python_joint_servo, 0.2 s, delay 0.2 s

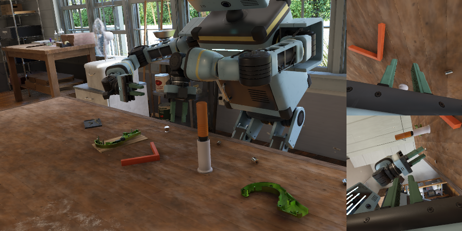R joints 89 72 -76 101 -5 62 -16, 461 -229 948, -1 100 0, 0 0 -100, 17. L joints 115 8 -89 103 -111 98 -25, 468 -17 868, 30 11 -95, -84 50 -21, 31. Torso joints 360. Base. Camera 1318 863 1264, -65 -70 -30, -71 70 -7
right.servo_j([1.549, 1.249, -1.321, 1.759, -0.089, 1.074, -0.273])
right.gripper.move(0.017)
left.servo_j([2.015, 0.143, -1.559, 1.803, -1.940, 1.713, -0.443])
left.gripper.move(0.031)
torso.move(0.360)
base.move(0.000, 0.000, 0.000)

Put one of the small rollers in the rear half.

right.servo_j([1.554, 1.252, -1.319, 1.763, -0.091, 1.073, -0.269])
left.servo_j([2.077, 0.171, -1.645, 1.958, -1.978, 1.735, 0.192])
torso.move(0.358)
